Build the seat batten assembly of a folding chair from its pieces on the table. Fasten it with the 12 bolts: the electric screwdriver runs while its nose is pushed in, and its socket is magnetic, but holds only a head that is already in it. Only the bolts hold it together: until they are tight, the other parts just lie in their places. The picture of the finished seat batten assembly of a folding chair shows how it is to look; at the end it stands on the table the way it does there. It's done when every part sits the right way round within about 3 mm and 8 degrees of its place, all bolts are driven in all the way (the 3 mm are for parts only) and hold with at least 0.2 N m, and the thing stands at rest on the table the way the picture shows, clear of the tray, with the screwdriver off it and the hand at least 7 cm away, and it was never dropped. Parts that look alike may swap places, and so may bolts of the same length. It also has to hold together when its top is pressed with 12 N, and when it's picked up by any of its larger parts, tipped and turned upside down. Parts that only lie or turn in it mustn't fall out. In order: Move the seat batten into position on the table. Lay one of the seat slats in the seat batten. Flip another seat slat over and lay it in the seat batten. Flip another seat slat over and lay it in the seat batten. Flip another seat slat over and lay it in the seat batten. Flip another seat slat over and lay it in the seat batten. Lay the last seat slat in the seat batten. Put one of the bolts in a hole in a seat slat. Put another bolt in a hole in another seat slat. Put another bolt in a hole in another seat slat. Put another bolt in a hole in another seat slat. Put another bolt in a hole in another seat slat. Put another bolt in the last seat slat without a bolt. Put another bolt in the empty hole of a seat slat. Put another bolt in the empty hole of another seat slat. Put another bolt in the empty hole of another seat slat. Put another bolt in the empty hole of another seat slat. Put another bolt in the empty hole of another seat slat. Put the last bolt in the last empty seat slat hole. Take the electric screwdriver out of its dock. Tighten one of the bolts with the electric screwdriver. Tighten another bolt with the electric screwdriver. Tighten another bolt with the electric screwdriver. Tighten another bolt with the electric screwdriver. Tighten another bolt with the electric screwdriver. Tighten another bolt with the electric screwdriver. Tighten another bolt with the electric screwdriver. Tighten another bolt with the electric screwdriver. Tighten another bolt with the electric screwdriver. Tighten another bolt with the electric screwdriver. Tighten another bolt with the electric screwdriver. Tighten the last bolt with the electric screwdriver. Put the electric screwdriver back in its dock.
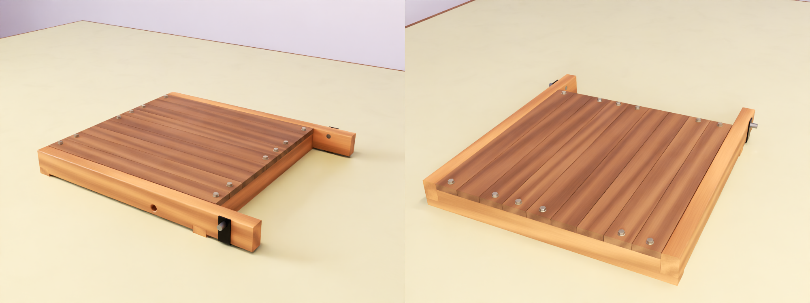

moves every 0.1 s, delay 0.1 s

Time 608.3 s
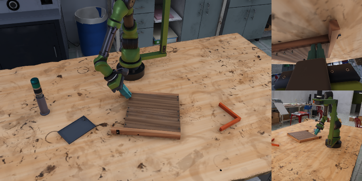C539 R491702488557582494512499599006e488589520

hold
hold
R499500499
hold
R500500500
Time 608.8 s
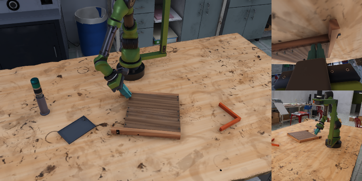C539 R491702488557582494512499599006e488589520

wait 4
R500501500
R500502500
R500502500
R500502500
hold
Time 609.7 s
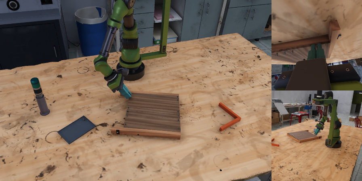C539 R491702488557582494512499599006e488589520

R500502500
hold
R500502500
hold
R500501500
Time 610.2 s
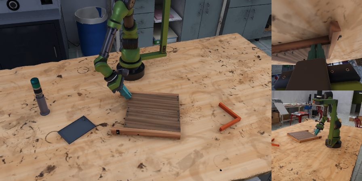C539 R491703488557582494512499599006e488589519

R500501500
R500502500
hold
hold
hold
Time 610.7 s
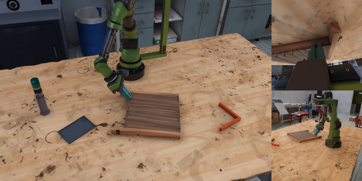C539 R491704488557582494512499599006e488590518

hold
Re496499502
R500500500500500500514
R500500500500500500504
hold
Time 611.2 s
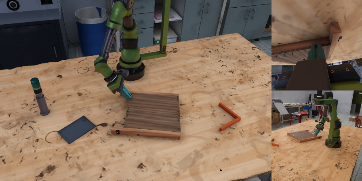C539 R491704488557582494512499599006e487590519

hold
hold
R499498500
R499495500
R498493500
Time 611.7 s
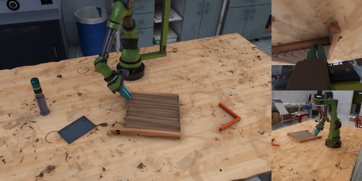C539 R491704488557582494512499599010e487590519

R498493500
R499495500
hold
hold
hold
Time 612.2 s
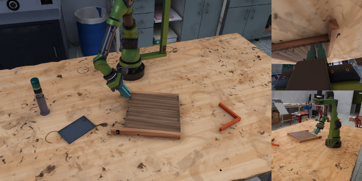C539 R490701488557582494512499599010e487588521

hold
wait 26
R498498499
R495493498500501501500
R486491493501504503500
R473494485503509506500
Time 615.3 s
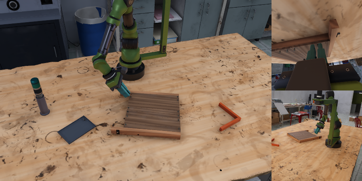C539 R489700488556582493513499599010e487588522

R462498479505513510503
R456501475506517513500
R452503473507519515500
R450504473508521516500
R450504474508521516500
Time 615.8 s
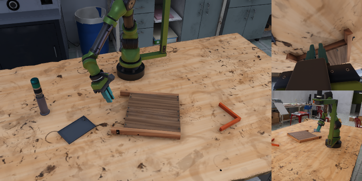C539 R468699477537592490538495592013e488590518

R450504474508521515500
R452504475507520514500
R457505477506518513500
R463506481505515510500
R471509485504511508500
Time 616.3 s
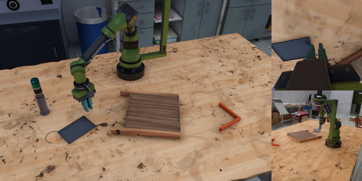C539 R440701462506600497572498569013e490600503

R481511490503507505500
R491510496501504503500
R497507499
R500504500
hold
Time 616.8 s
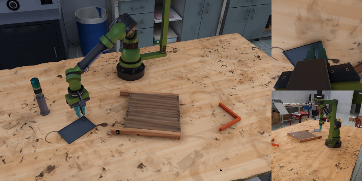C539 R433705459500600500579500561013e489608496

hold
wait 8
R500500500501500500497
R503502497502500498500
R506505494504501495507
R508508493505501494500
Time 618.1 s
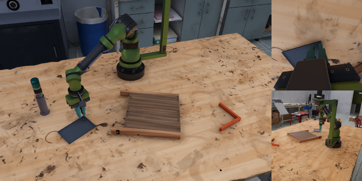C539 R433706459500600501579499561013e489609495

R510511492505501494500
R507510494504501495500
R502508498
R500505500
R501502500499500500490
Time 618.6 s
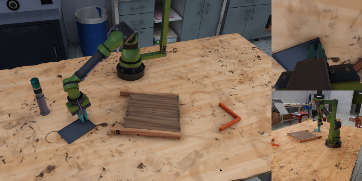C539 R437710455510599509579487559010e486615490

hold
R500501500500500500500
hold
hold
hold
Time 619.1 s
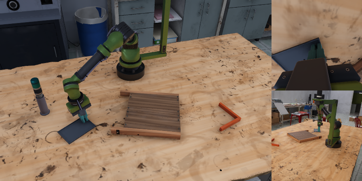C539 R437711455510599508579487559006e486615490

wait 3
Re497497502
hold
hold
R500500500
R501495500
R503489500
